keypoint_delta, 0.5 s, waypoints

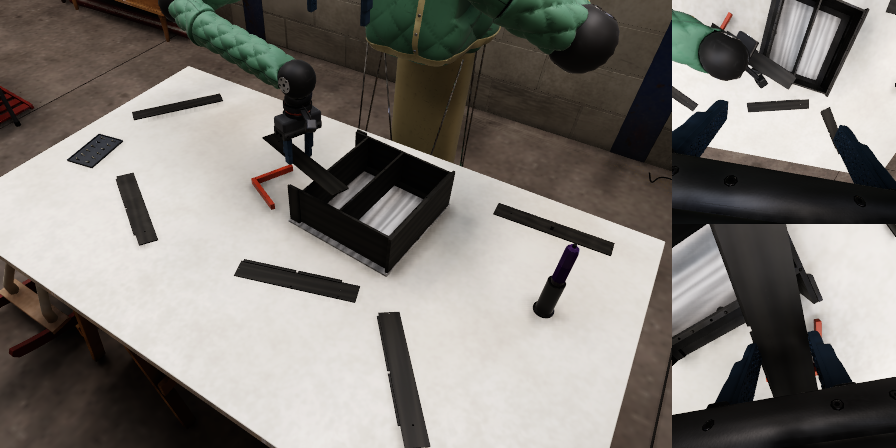R -98 817 1049, -3 100 -7, -79 -7 -61, 49. L 3 419 984, 0 100 0, 84 0 -54, 110. Base. Camera 1758, 0 71 70, 100 0 0

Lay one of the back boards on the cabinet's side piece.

R576501410479501503514500493 L501500500500500499500500499 B500500500
